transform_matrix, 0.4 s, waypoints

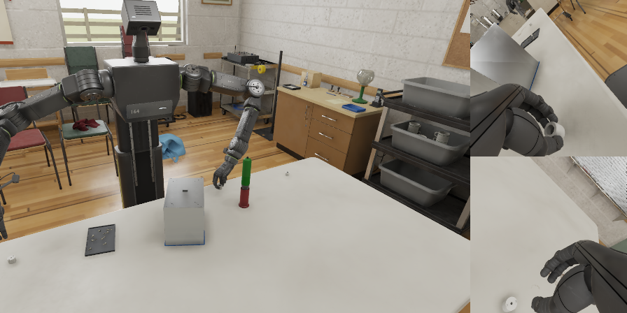R 345 -560 122, 0 0 -100, 100 0 0, 26, tips 12 20 105, 20 59 105, 6 59 105, -8 34 56, -18 33 50. L 302 245 41, 3 -1 -100, -22 98 -2, 15, tips 12 -26 104, 19 -53 105, 5 -54 105, -8 -35 48, -18 -35 43. Base. Camera 1346 -381 791, -75 50 -44, 53 84 5
right matrix: 0.001 1.000 0.002 0.345 1.000 -0.001 0.003 -0.560 0.003 0.002 -1.000 0.122; gripper: 0.026; thumb: 0.012 0.020 0.105; index: 0.020 0.059 0.105; middle: 0.006 0.059 0.105; ring: -0.008 0.034 0.056; little: -0.018 0.033 0.050
left matrix: -0.976 -0.216 0.029 0.302 -0.216 0.976 -0.011 0.245 -0.026 -0.017 -1.000 0.041; gripper: 0.015; thumb: 0.012 -0.026 0.104; index: 0.019 -0.053 0.105; middle: 0.005 -0.054 0.105; ring: -0.008 -0.035 0.048; little: -0.018 -0.035 0.043
base: 0.000 0.000 0.000

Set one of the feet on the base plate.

right matrix: -0.001 1.000 0.003 0.345 1.000 0.001 0.003 -0.560 0.003 0.003 -1.000 0.122
left matrix: -0.907 -0.368 0.206 0.317 -0.403 0.900 -0.166 0.202 -0.124 -0.234 -0.964 0.113; gripper: 0.000; thumb: 0.014 -0.038 0.100; index: 0.019 -0.048 0.103; middle: 0.005 -0.048 0.102; ring: -0.008 -0.035 0.047; little: -0.017 -0.034 0.043
